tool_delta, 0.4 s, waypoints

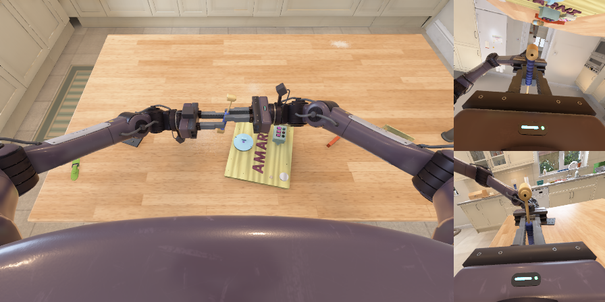R 5 495 384, -100 2 0, 0 10 100, 14. L -19 519 381, 100 -2 -2, 2 10 99, 29. Base. Head 0 62. Camera 688, 0 89 47, 100 0 0

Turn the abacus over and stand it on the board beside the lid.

R498500498499498497486 L500501454500500500500 B500500500 E500499
